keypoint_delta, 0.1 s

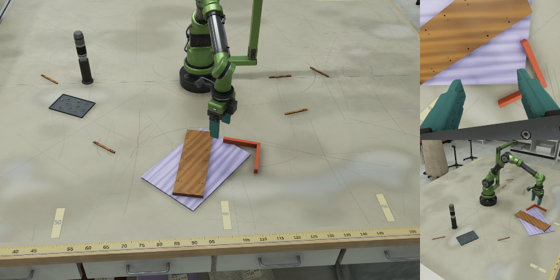R 55 932 1057, 0 100 1, 47 -1 88, 70. Camera 1079, 2 68 73, 100 -2 0

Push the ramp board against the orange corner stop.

R494549479518500491483500505
